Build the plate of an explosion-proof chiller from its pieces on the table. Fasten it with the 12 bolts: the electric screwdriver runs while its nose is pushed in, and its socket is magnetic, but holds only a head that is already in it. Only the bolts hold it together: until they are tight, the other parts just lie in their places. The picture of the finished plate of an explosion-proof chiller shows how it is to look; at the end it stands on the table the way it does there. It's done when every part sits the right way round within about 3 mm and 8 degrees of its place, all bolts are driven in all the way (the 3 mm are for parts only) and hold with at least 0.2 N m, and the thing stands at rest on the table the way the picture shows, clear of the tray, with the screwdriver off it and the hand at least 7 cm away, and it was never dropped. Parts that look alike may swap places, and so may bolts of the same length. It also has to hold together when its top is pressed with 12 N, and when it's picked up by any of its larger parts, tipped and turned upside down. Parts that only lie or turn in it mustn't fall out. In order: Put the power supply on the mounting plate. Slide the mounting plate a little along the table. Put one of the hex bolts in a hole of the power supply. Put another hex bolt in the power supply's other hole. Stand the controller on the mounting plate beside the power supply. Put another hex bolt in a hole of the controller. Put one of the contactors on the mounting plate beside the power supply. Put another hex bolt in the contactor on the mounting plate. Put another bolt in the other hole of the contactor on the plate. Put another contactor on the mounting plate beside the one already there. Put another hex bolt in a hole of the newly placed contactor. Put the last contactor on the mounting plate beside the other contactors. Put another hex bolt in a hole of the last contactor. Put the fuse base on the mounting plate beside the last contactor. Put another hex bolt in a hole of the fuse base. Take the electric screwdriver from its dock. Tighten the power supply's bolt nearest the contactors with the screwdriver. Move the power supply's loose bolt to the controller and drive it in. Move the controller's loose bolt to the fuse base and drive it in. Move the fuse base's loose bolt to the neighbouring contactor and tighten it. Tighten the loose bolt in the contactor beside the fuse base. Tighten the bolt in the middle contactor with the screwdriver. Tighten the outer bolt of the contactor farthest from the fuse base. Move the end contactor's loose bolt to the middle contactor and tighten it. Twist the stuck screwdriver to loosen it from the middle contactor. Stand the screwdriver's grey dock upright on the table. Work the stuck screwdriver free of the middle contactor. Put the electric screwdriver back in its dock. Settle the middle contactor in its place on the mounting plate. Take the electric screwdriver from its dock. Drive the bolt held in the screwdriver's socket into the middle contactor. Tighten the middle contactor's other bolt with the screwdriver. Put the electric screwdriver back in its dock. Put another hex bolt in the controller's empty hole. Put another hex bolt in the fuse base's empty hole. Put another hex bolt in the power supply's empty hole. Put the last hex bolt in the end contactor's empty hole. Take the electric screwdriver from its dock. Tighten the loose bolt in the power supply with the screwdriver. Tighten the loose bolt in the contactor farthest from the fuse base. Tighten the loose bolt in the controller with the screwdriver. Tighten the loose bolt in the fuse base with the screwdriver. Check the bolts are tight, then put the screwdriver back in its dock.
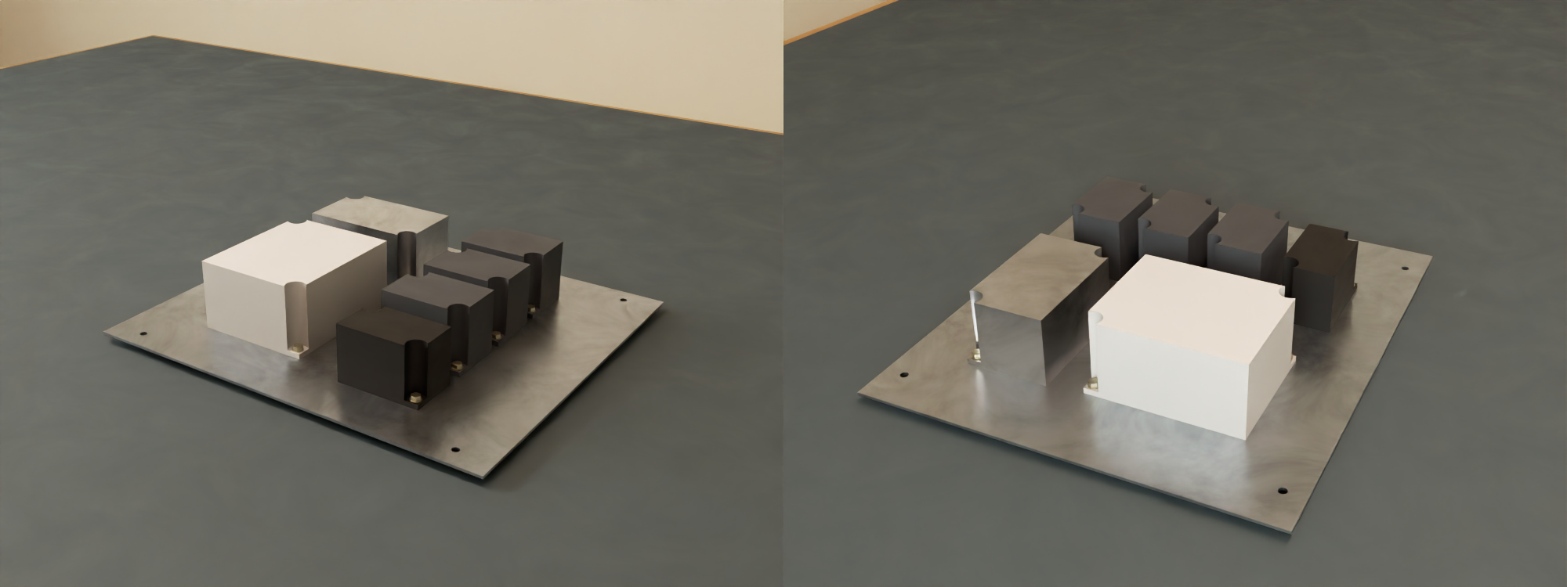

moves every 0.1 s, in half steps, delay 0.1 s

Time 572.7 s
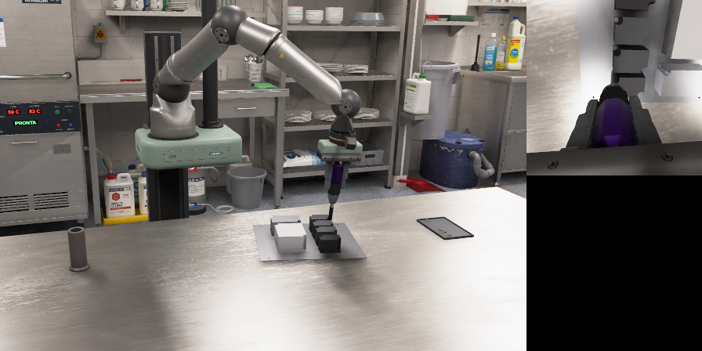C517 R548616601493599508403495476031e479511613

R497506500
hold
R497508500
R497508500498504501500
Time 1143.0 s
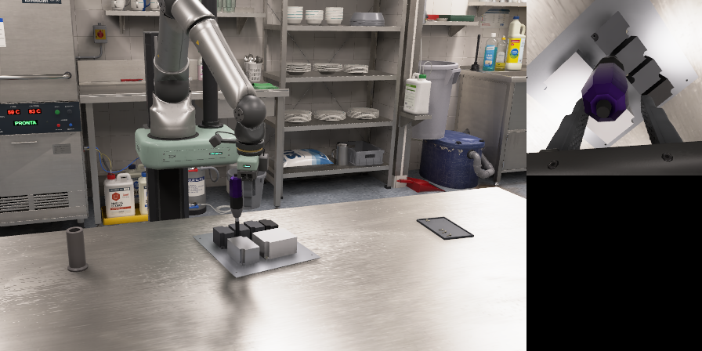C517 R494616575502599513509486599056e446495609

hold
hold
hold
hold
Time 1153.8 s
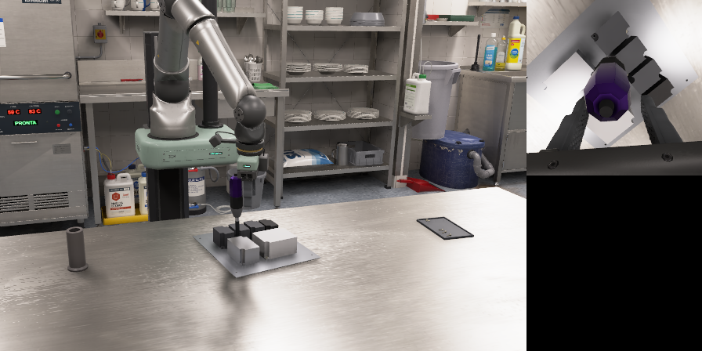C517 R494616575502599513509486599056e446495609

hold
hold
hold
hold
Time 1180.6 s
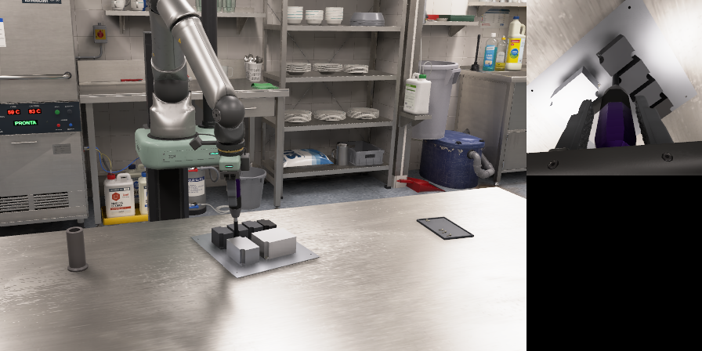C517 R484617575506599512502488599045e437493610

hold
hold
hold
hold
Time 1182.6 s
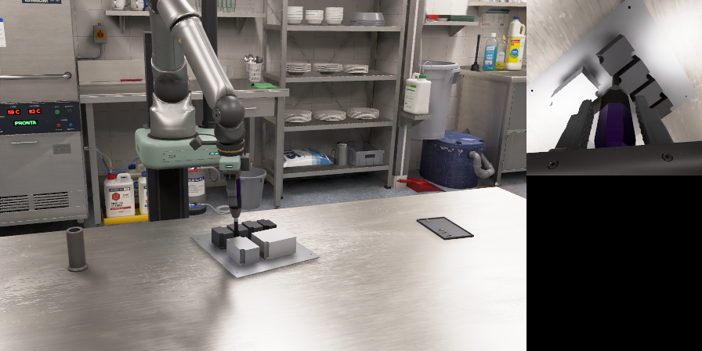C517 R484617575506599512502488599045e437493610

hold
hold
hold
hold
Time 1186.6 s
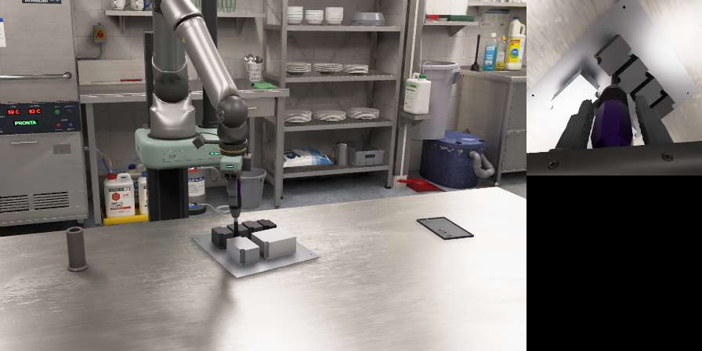C517 R485617575504599512508487599045e440493611

hold
hold
hold
R500500500500502500460
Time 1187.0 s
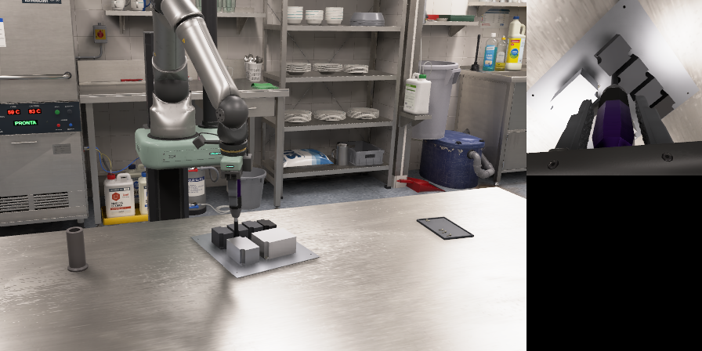C517 R485617575504599512508487599045e440493610

R500500500500502500460
R500500500500500500467
hold
hold
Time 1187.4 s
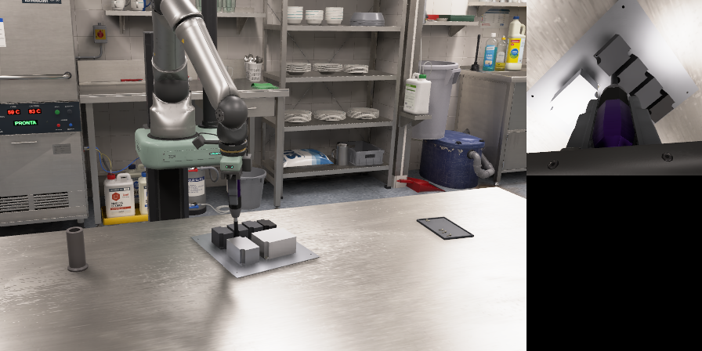C517 R485617575504599513509487599030e439493610

hold
hold
R500498500
R500500500498500501500
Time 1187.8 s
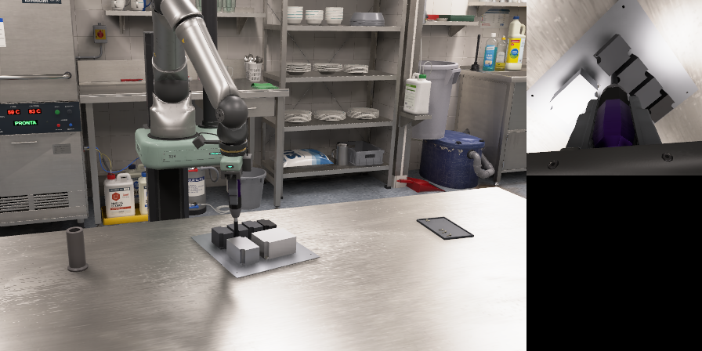C517 R485617575504599513509487599030e439493610

hold
hold
hold
R500500500498498501500
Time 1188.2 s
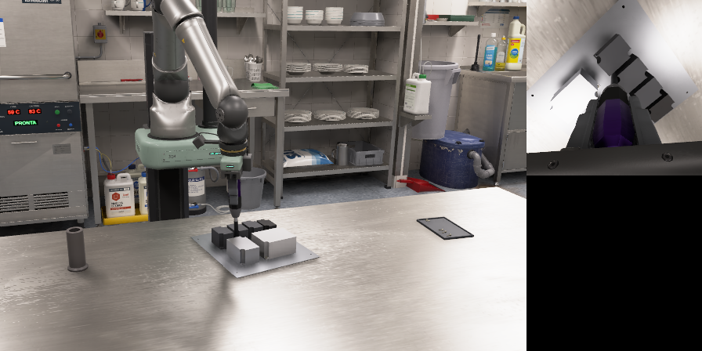C517 R485617575504599513508486599031e439493610

R503500500497490503500
R503500497500482503500
R503502497500478503500
R504506499500478503500
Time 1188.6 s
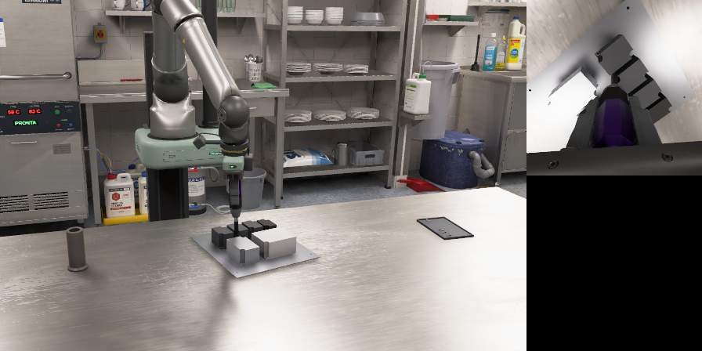C517 R485617575503599514499486599030e439493610

R503512497500480503500
R505518493503482503500
R505518490505490503500
R505520488508500504500
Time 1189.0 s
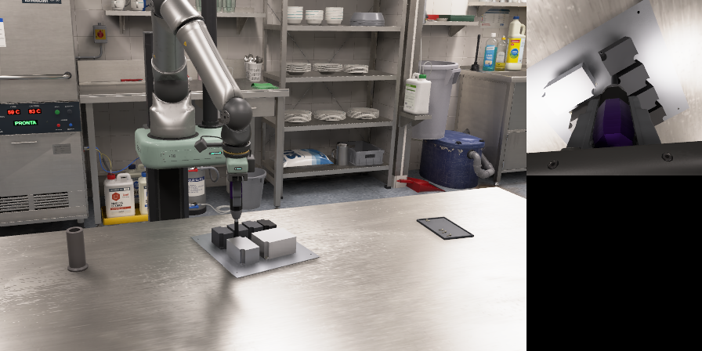C517 R485618575501599515484485598031e440495608

R506524485511502504500
R504526481514502504500
R503528479514504504500
R502524480514504504500
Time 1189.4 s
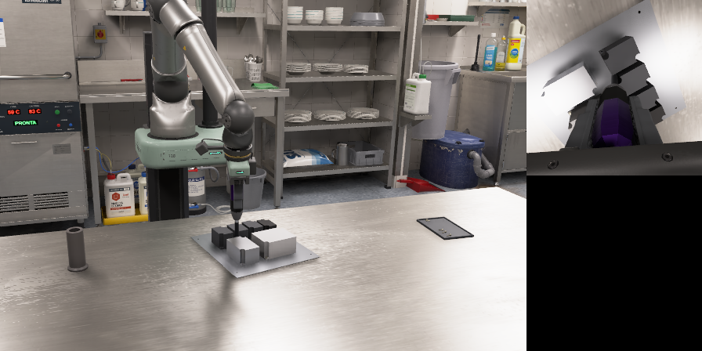C517 R486618573499598521484479596032e439499605

R500522484510502502500
R499522483511504504500
R497522484
hold
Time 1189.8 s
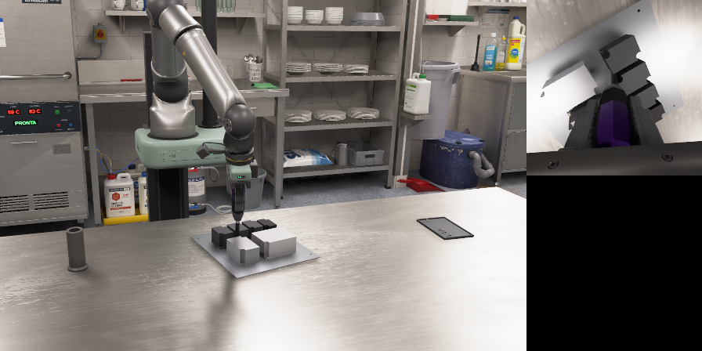C517 R486619572499597525484475595032e440502602

hold
R497520490504502505500
R499518496500502503500
R500514500493504504500
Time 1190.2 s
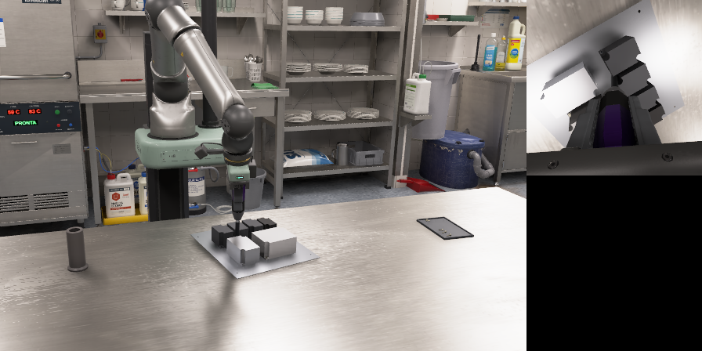C517 R486618572500596526484474595031e439503602

R498506504491504505500
R500498503493502504500
R501494502497502503500
R503494500
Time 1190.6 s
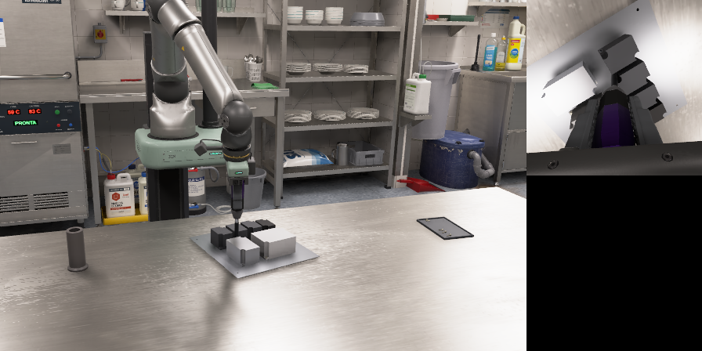C517 R485618573501598519484481597031e439499605

R504494499
R504498499
hold
hold
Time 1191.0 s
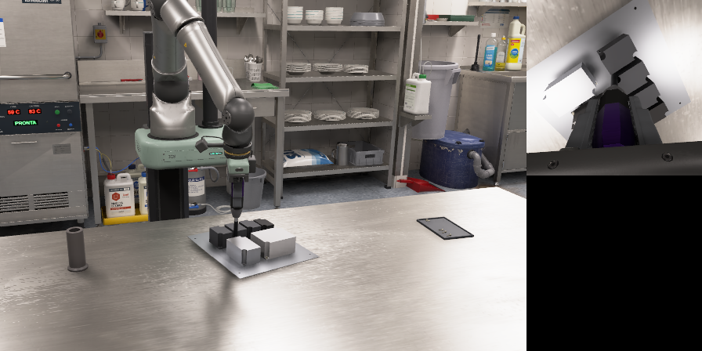C517 R485617573500598517485483597031e440497607

hold
hold
hold
hold
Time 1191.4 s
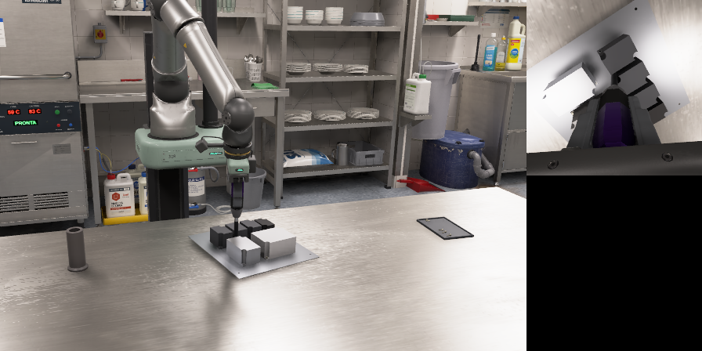C517 R485617573500598518485482597030e440497607

hold
hold
hold
hold
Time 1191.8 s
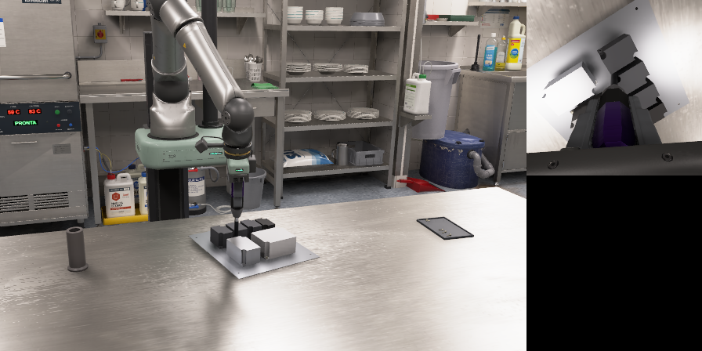C517 R485617573500598518485482597030e439497606

hold
R503500503504500502500
R502498506501502502500
R501500510496500501500
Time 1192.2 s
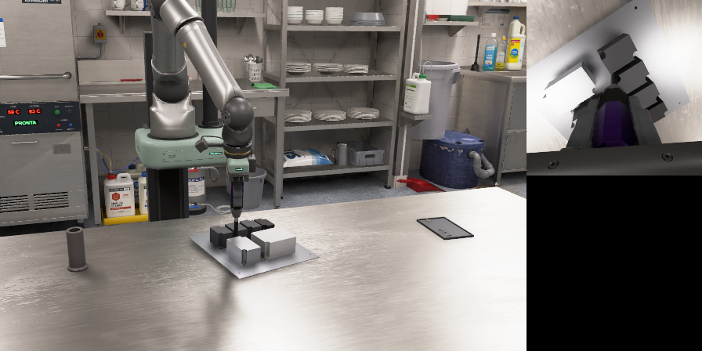C517 R486617574501599516485484598030e439496607

R499500511496500501500
R499498508497500503500
R501498504498500504500
hold
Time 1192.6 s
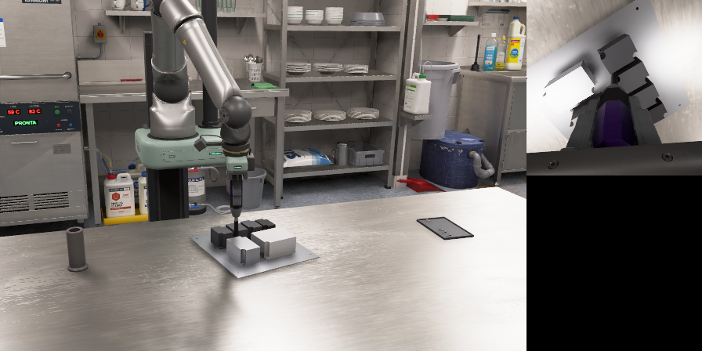C517 R485617575502599513485487598031e439494609

hold
hold
hold
hold
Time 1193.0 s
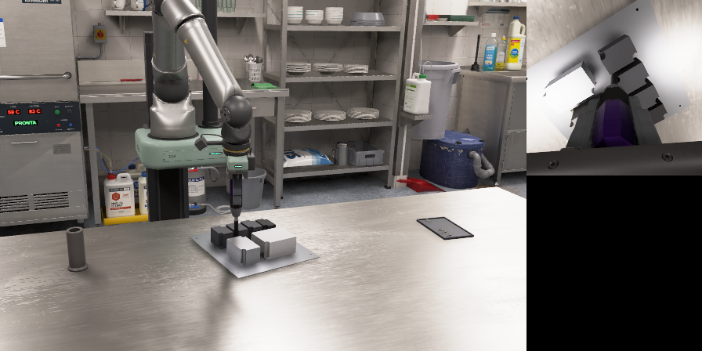C517 R485617575501599512485488598031e439494609

hold
hold
hold
hold
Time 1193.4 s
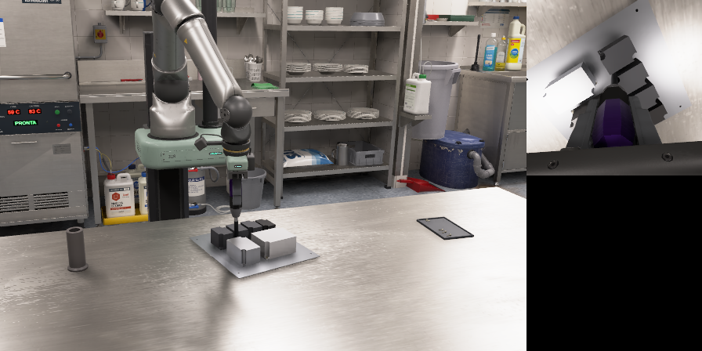C517 R485617575501599512485488598031e440493610

R503498500
hold
hold
hold
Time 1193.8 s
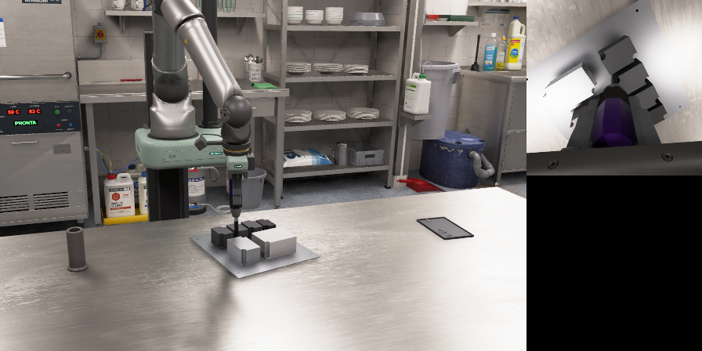C517 R485617576501599512485488598031e440494610

R503498500503498503515
hold
R502500499503500503500
hold
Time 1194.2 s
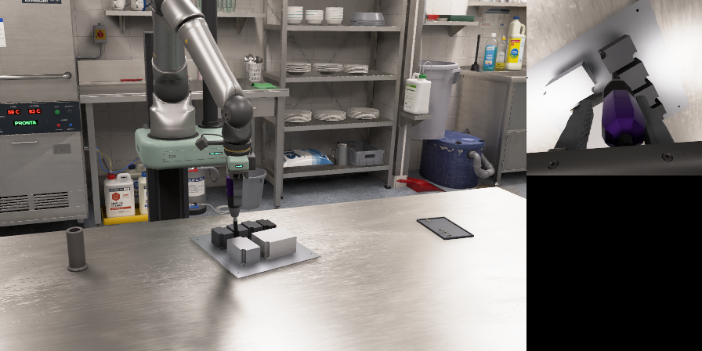C517 R486617575501599513485488598046e440494609

hold
hold
hold
hold
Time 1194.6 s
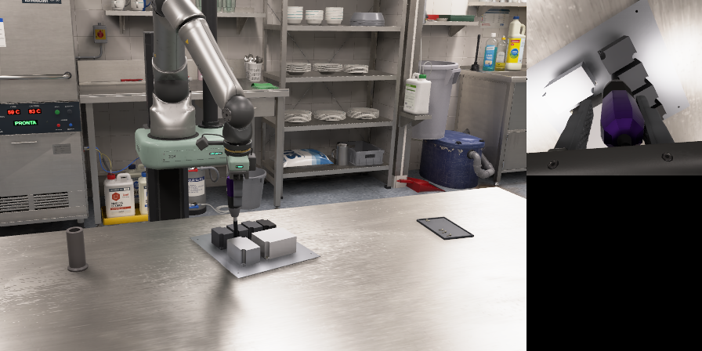C517 R485617576500599513485487598046e440494609

hold
hold
hold
hold
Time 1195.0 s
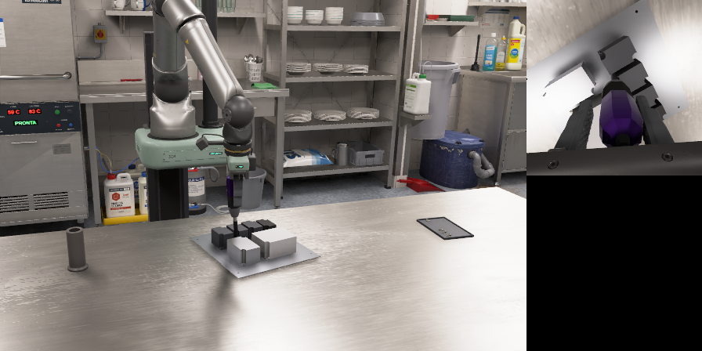C517 R485617575500599513485487598046e440494609

hold
hold
hold
hold
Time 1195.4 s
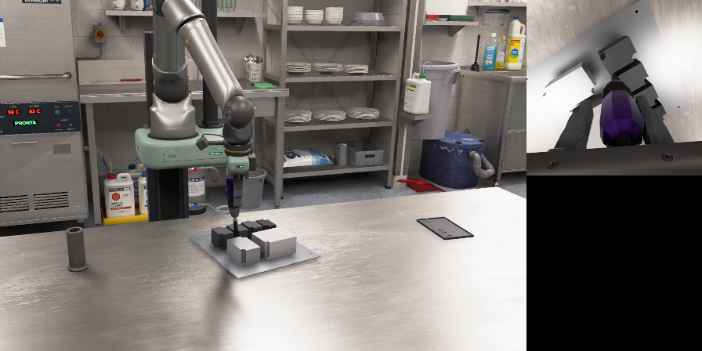C517 R485617576500599513485487598046e440494609

hold
hold
hold
hold
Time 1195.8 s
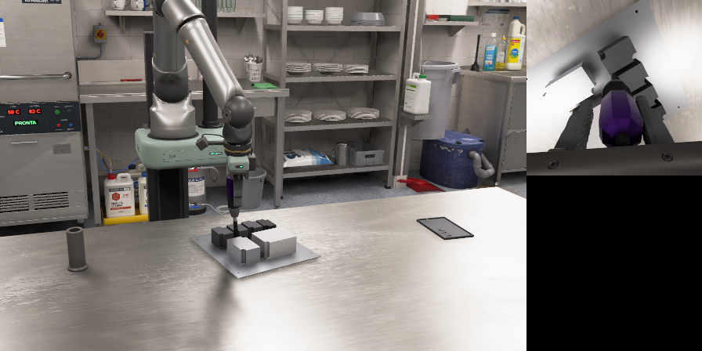C517 R485617576500599513485487598046e440494609

hold
hold
hold
hold
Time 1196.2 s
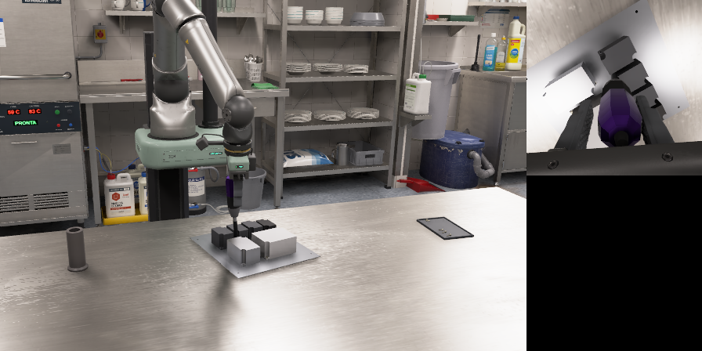C517 R485617575500599513485487598046e440494609

hold
hold
hold
hold
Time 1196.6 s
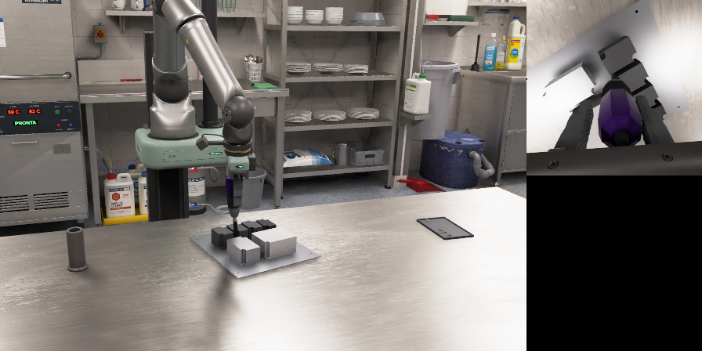C517 R485617576500599513485487598046e440494609

hold
hold
hold
hold
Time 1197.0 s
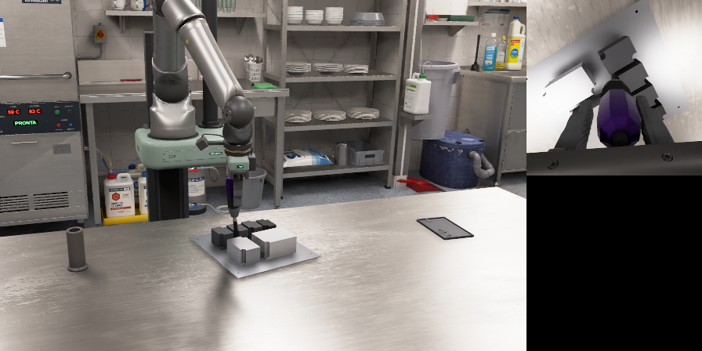C517 R485617576500599513485487598046e440494609

hold
hold
hold
hold
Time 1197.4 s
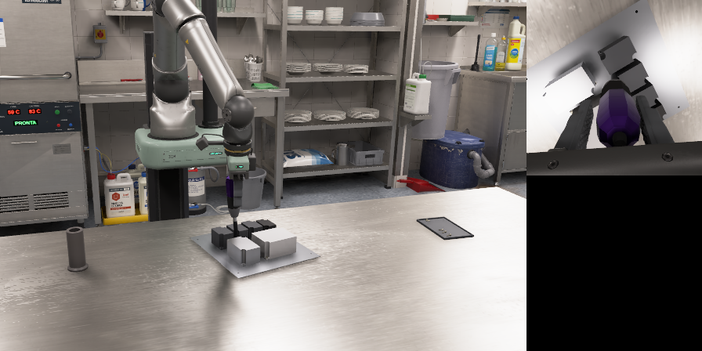C517 R485617575500599513485487598046e440494609

hold
hold
hold
hold
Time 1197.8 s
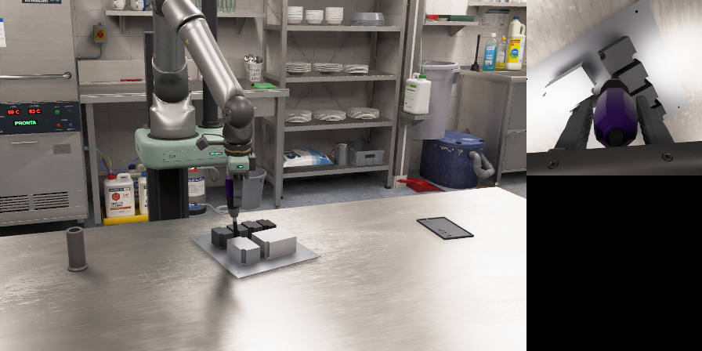C517 R485617575500599513485487598046e440494609

hold
hold
hold
hold
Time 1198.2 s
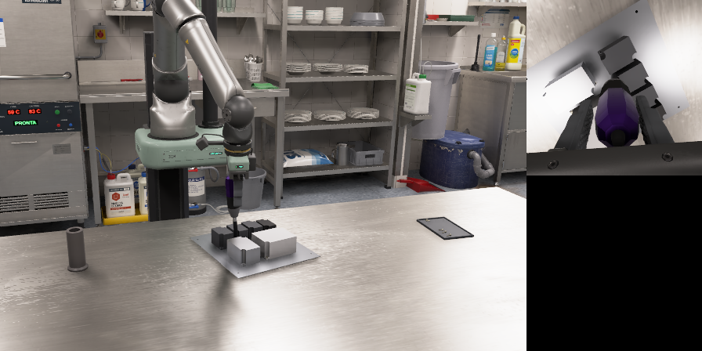C517 R485617575500599513485487598046e440494609

hold
hold
hold
hold
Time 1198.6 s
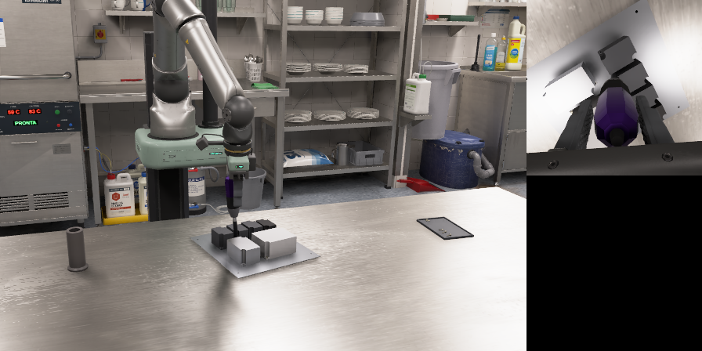C517 R485617575500599513485487598046e440494609

hold
hold
hold
hold
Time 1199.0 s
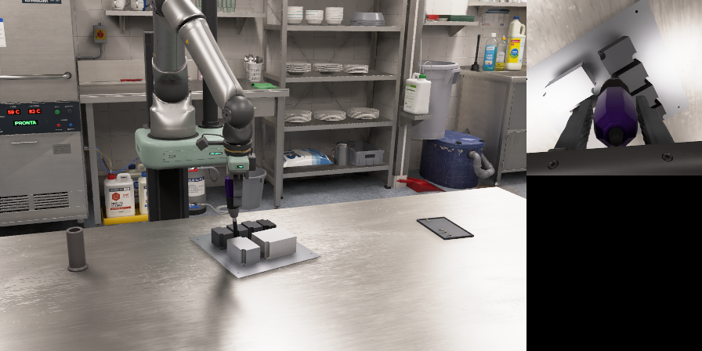C517 R485617576500599513485487598046e440494609

hold
hold
hold
hold
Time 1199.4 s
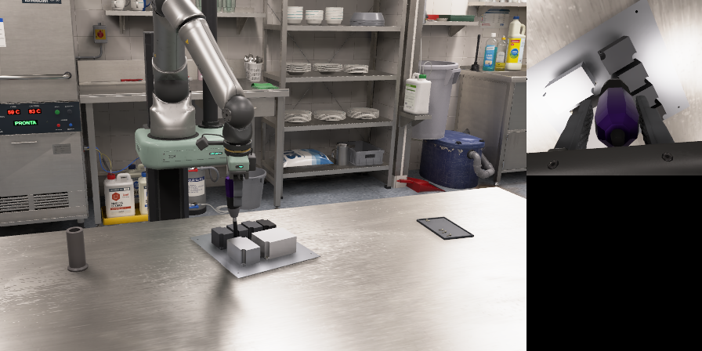C517 R485617575500599513485487598046e440494609

hold
hold
hold
hold
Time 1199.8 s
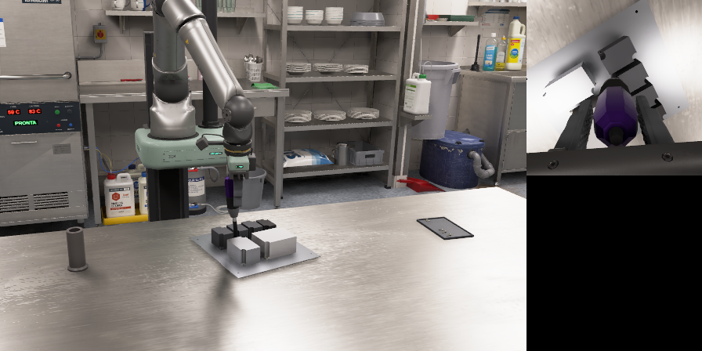C517 R485617576500599513485487598046e440494609

hold
hold
hold
hold
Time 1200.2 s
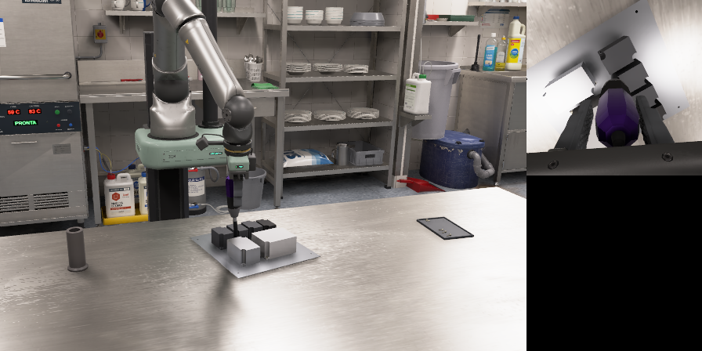C517 R485617576500599513485487598046e440494609

R498500501499500498504
R497502500499502498500
R494502500499504496500
R492504499499506493500
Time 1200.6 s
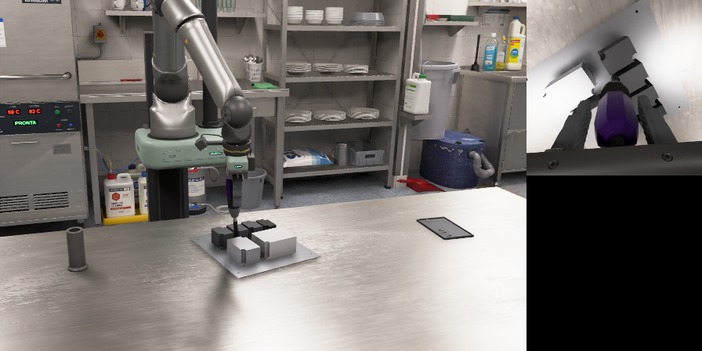C517 R485617576501599512486488598050e440494609

R490504501498508491500
R491502502498506491500
R496502501499504493500
R497502500
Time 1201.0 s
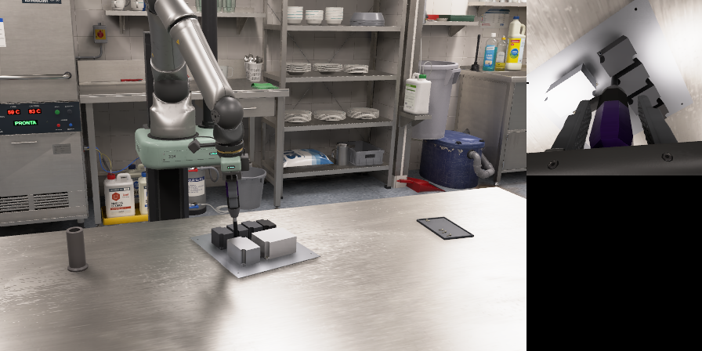C517 R483618576508599511490490599050e436493610

hold
hold
hold
hold
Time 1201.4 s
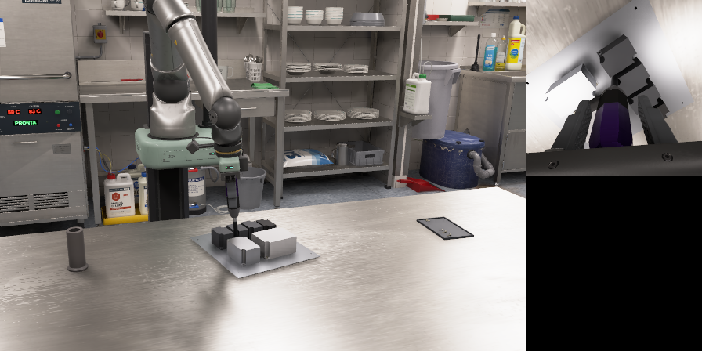C517 R483618576509599511490490599050e435493610

hold
hold
hold
hold
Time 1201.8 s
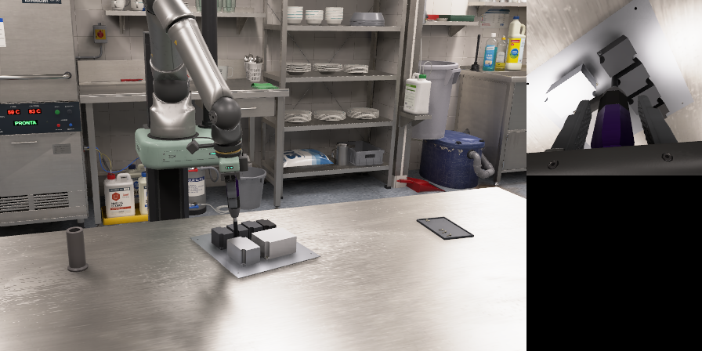C517 R483618576509599511490490599050e435493610

hold
hold
hold
hold
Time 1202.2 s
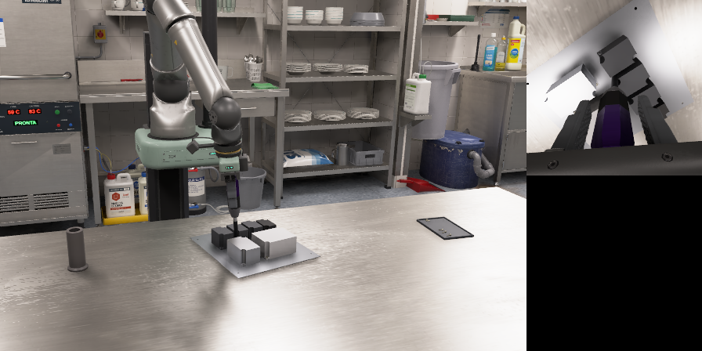C517 R483618576509599511490490599050e435493610

hold
hold
hold
hold
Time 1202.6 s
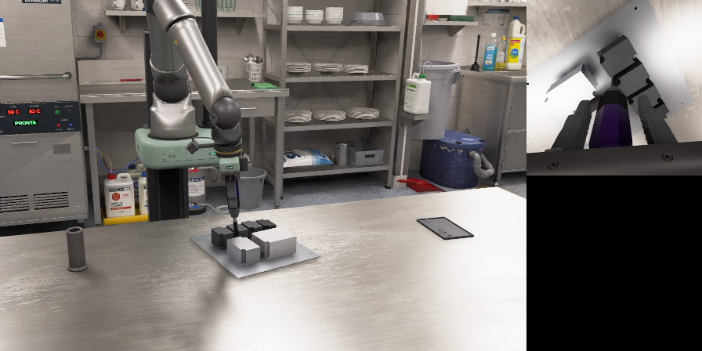C517 R483618576509599511490490599050e435493610

hold
hold
hold
hold
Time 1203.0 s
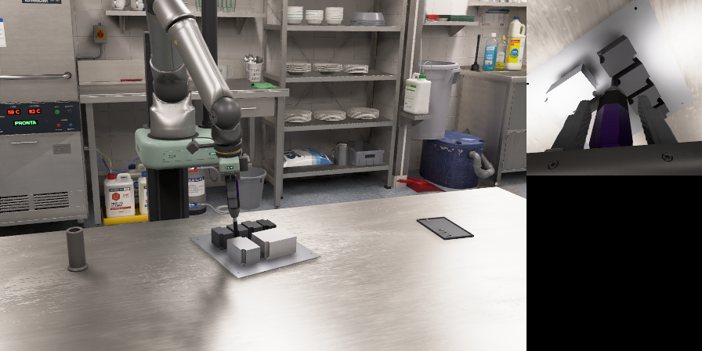C517 R483618576509599511490490599050e435493610

hold
hold
hold
hold
